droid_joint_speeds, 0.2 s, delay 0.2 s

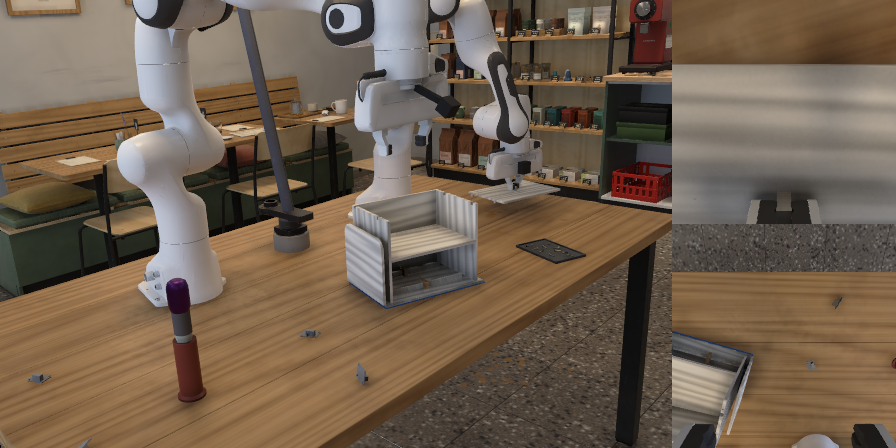R joints 7 2 5 108 0 70 13, 618 -236 1144, 0 0 -100, 0 -100 0, 80. L joints -16 11 -32 157 23 14 -86, 287 670 832, 0 0 -100, 26 97 0, 7. Camera 1325 -1063 1343, -70 65 -30, 69 72 -6

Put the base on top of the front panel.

[0.00, 0.00, 0.00, 0.00, 0.00, 0.00, 0.00, 0.00, 0.05, -0.75, 0.16, 0.20, -1.29, 0.46, 0.50, 1.00]
